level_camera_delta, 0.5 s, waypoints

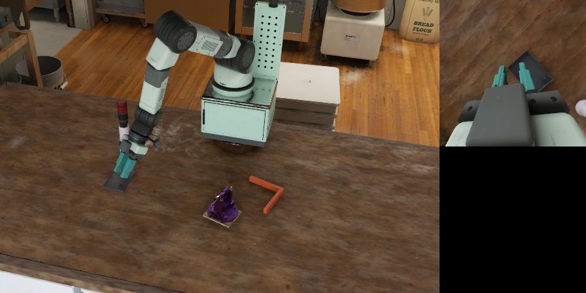R -307 1156 1410, -42 83 -36, -67 -1 74, 29. Camera 1228, 2 59 81, 100 -3 0

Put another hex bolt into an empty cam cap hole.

R489539504497501503486
